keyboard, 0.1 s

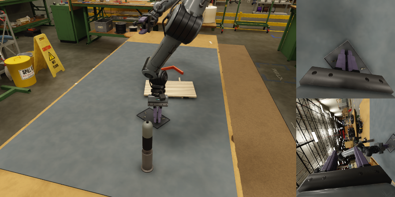R -34 246 1102, -28 0 -96, 0 100 0, 52. L 48 607 752, -2 94 -34, -100 -1 3, 9. Base. Camera 626, 0 54 84, 100 -1 0

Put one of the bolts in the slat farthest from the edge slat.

L> f1 s1 x9
